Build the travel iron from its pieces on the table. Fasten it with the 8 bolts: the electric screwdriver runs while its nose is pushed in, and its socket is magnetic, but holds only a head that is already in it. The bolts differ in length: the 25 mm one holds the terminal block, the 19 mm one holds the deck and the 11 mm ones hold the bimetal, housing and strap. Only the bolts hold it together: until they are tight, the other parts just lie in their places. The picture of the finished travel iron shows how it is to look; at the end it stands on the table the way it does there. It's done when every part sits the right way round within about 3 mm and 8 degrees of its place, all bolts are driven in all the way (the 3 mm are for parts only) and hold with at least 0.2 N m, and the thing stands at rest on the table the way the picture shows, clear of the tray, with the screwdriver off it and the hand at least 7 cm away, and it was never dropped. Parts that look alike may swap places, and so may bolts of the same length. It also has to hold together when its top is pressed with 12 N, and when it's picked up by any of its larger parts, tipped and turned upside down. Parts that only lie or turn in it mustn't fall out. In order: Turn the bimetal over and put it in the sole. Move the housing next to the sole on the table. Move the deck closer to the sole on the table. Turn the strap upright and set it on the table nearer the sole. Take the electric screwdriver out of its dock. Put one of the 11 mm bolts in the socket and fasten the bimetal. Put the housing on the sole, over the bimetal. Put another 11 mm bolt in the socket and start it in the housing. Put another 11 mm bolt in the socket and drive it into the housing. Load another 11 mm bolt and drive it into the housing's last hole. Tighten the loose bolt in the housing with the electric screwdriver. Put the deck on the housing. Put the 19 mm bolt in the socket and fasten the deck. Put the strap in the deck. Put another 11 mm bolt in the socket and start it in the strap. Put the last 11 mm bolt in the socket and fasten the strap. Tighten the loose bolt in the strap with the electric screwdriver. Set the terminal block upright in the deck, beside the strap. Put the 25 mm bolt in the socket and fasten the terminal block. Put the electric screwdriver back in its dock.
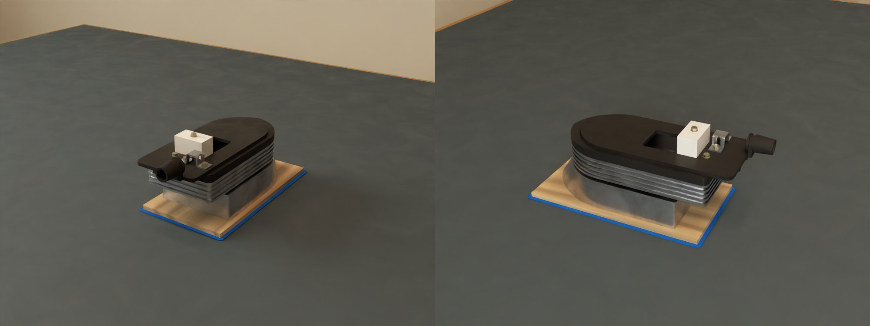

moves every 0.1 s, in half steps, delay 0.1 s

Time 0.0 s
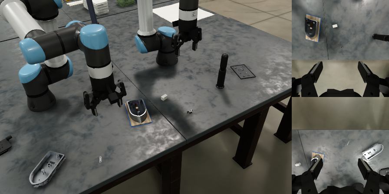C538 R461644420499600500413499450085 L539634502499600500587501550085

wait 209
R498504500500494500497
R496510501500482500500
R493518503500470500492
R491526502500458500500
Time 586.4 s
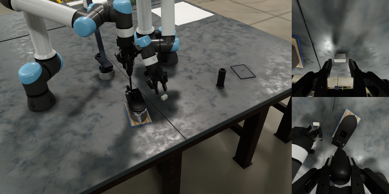C538 R472655515499600499429499430035 L512705526530588463577500564045

R502506502
R502506500
R500506500
R500506500
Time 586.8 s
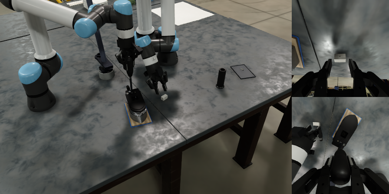C538 R472657515500600499429499430035 L512705526530588463577500564045

hold
R500498500
hold
hold
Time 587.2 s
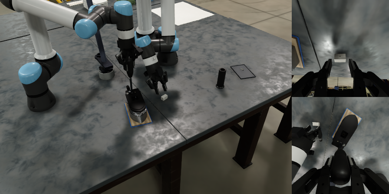C538 R472657515499600499429499430035 L512705526530588463577500564045

hold
hold
hold
hold
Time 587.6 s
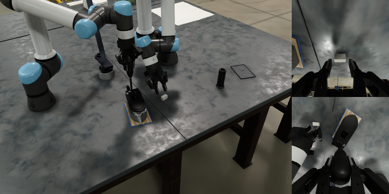C538 R472657515499600499429499430035 L512705526530588463577500564045

hold
hold
hold
R500504500
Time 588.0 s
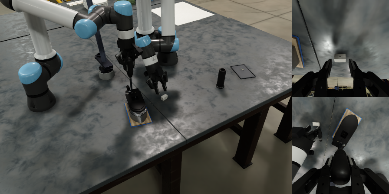C538 R472657515499600499429499430035 L512705526530588463577500564045

R500508500
R498512500
hold
hold
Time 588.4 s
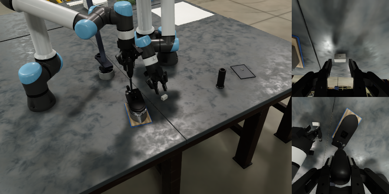C538 R472658515499600499429499430035 L512705526530588463577500564045

R500508500
hold
R500510500
hold
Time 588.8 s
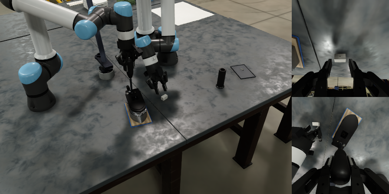C538 R472658515500600499429499430035 L512705526531588463577500564045

hold
hold
hold
R500510500
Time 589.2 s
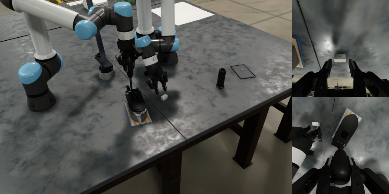C538 R472658515499600499429499430035 L512705526530588463577500564045

hold
hold
hold
R498510500
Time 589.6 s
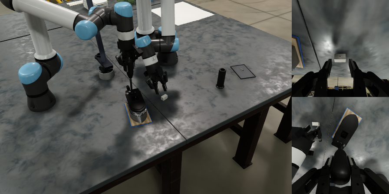C538 R472659515499600499429499430035 L512705526530588463577500564045

hold
hold
hold
R500510500
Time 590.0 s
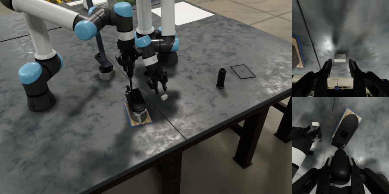C538 R472659515500600499429499430035 L512705526530588463577500564045

hold
hold
hold
hold
